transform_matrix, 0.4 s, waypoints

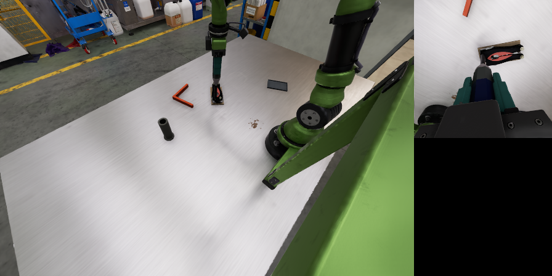R 402 25 196, -2 0 -100, 73 -68 -1, 34. Camera 29 451 532, 38 -38 -84, -70 -71 0
matrix: 0.678 0.735 -0.018 0.402 0.735 -0.678 0.002 0.025 -0.011 -0.015 -1.000 0.196; gripper: 0.034

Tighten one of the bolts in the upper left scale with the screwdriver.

matrix: 0.681 0.732 -0.004 0.401 0.732 -0.681 0.001 0.025 -0.002 -0.003 -1.000 0.184; gripper: 0.000
